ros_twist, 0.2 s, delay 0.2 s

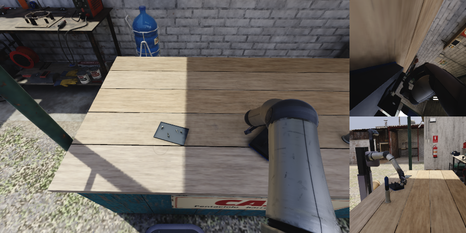R 554 -498 42, -32 -83 -45, 93 -36 0, 0, tips 15 34 90, 16 45 91, 6 38 53, -8 36 48. Base. Head 0 50. Camera 128 -2 607, 64 0 -77, 0 -100 0

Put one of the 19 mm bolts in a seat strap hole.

twist: {linear: {x: 0.001, y: 0.007, z: -0.002}, angular: {x: 0.00, y: 0.00, z: 0.00}}
gripper: {position: 0.000}
thumb: {thumb_x: 0.000, thumb_y: 0.000, thumb_z: 0.000}
index: {index_x: 0.000, index_y: 0.000, index_z: 0.000}
middle: {middle_x: 0.000, middle_y: 0.000, middle_z: 0.000}
ring: {ring_x: 0.000, ring_y: 0.000, ring_z: 0.000}
cmd_vel: {linear: {x: 0.000, y: 0.000}, angular: {z: 0.00}}
head: {pan: 0.00, tilt: 0.00}
